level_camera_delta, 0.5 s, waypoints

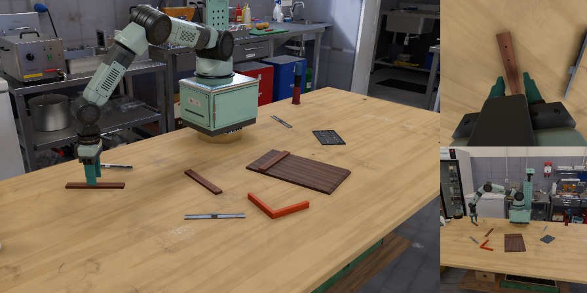R -402 613 1171, -1 100 0, 0 0 100, 42. Camera 647, 0 40 92, 100 0 0

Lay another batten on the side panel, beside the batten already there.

R502519498500500499500
